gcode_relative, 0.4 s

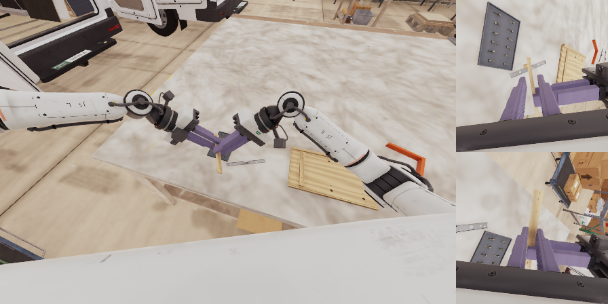R 440 -11 132, -1 73 -68, 0 68 73, 15. L 473 0 130, 0 -71 -71, 0 -71 71, 23. Base. Camera 141 -8 558, 56 -6 -82, -11 -99 0

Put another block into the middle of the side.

T1 G91 G1 X0.0 Y0.0 Z0.0 A0.0 B0.0 C0.0 S0.0
T2 G91 G1 X0.0 Y3.7 Z4.4 A0.0 B0.0 C0.0 S33.8
